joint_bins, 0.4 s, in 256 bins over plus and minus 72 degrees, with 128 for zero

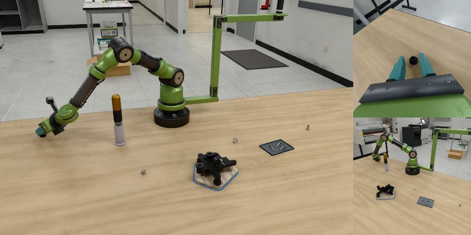R joints 53 53 -22 94 -82 41 -59, 32 -560 795, -59 -58 -56, -71 71 0, 38. Camera 1237 -277 1404, -87 21 -45, 24 97 0

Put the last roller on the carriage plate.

129 131 127 126 127 126 131 103
